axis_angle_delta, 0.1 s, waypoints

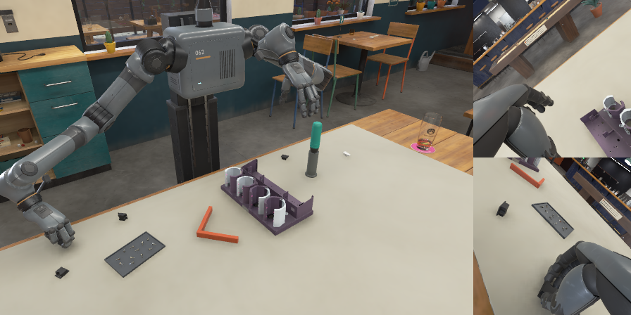R 296 -661 16, 1 0 -100, 87 50 1, 15, tips 17 32 123, 25 63 124, 6 64 124, -14 43 56. L 484 79 341, 0 0 -100, -100 0 0, 96, tips 17 13 122, 29 -106 123, 6 -107 125, -18 -107 121. Base. Camera 1192 -603 731, -72 47 -51, 55 84 -1

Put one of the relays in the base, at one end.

right position: -0.2 -0.1 -0.4; rotation: -0.25 0.90 -0.36 0.6; gripper: 0.1; thumb: 0.0 0.7 -0.2; index: 0.0 -0.3 -0.1; middle: 0.0 -0.5 -0.2; ring: 0.0 0.0 0.0
left position: 0.0 -0.2 0.0; rotation: -0.49 -0.56 -0.67 0.4
base: 0.0 0.0 0.0
